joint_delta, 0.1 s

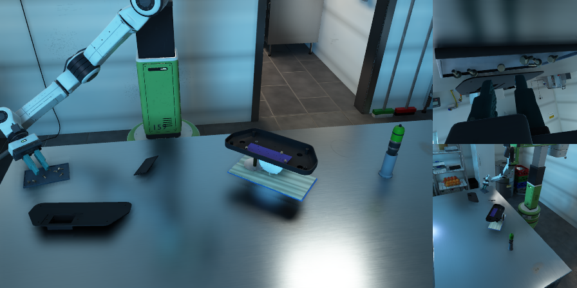R joints 105 45 -78 40 -73 85 -118, 596 -410 37, 64 55 -53, -65 76 0, 25. Torso joints 490. Base. Camera 1738 36 844, -83 11 -55, 13 99 0

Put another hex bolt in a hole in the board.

R489498502480503498487497
